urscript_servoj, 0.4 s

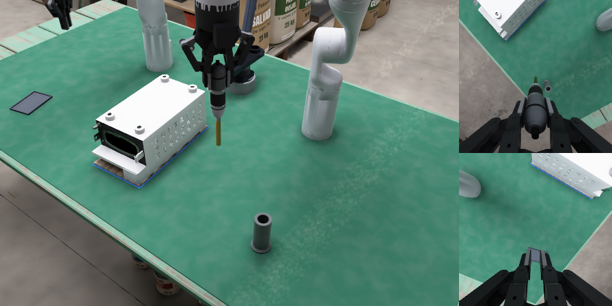R joints -54 14 -66 101 13 74 105, 400 -331 300, 0 0 -100, 87 50 0, 14. L joints -29 29 -60 64 26 99 103, 514 305 401, 0 0 -100, -80 60 -1, 29. Camera 1078 749 826, -61 -45 -65, -60 80 1
servoj([-0.9491, 0.2483, -1.1530, 1.7595, 0.2351, 1.2875, 1.8335]) # right
rq_move(213) # right
servoj([-0.5062, 0.5111, -1.0537, 1.1174, 0.4455, 1.7311, 1.8040]) # left
rq_move(168) # left

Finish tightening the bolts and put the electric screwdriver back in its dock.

servoj([-0.9479, 0.2480, -1.1527, 1.7591, 0.2358, 1.2885, 1.8324]) # right
rq_move(212) # right
servoj([-0.7258, 0.5782, -1.1402, 1.2156, 0.5249, 1.6487, 2.2080]) # left
rq_move(255) # left
